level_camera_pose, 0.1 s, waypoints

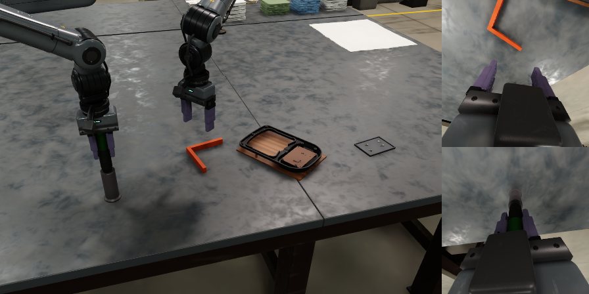R -307 599 860, 0 100 0, 96 0 27, 31. L -63 582 992, 1 100 -1, 77 -1 -64, 76. Base. Camera 758, 0 56 83, 100 0 0
R423650465500600500596500527031 L484646498501600499577499436076 B500500500

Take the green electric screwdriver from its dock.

R423650465500600500596500527000 L484646498500600500577500436076
